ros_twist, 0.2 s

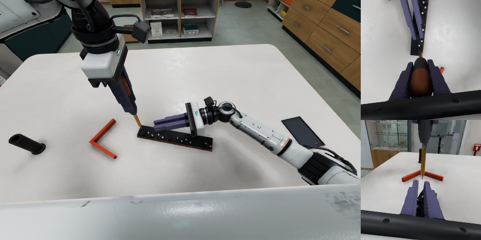R 415 69 84, -8 98 -15, 99 7 -10, 13. L 413 132 220, 0 0 -100, -100 0 0, 32. Base. Camera 141 -3 523, 56 -3 -83, -5 -100 0

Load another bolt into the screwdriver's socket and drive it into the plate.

right_twist: {linear: {x: -0.019, y: -0.218, z: -0.011}, angular: {x: -0.56, y: 0.90, z: -0.19}}
right_gripper: {position: 0.013}
left_twist: {linear: {x: -0.004, y: -0.004, z: -0.080}, angular: {x: 0.00, y: 0.00, z: 0.00}}
left_gripper: {position: 0.022}
cmd_vel: {linear: {x: 0.000, y: 0.000}, angular: {z: 0.00}}
